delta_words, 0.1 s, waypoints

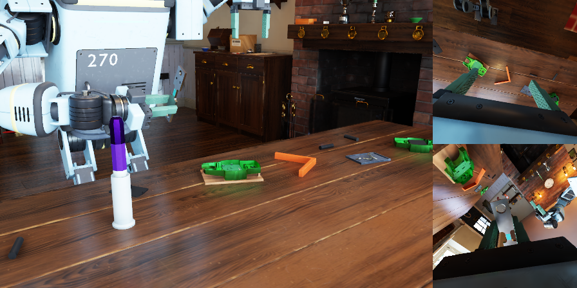R -121 182 999, 81 3 59, -50 -50 71, 32. L 107 17 1303, -1 100 0, 82 0 58, 110. Base. Camera 405, 0 28 96, 100 0 0

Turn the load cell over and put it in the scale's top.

R right 3 up 2 away 3 tipaway 1 cw 1 tipright 1 close 32 L up 1 tipaway 0
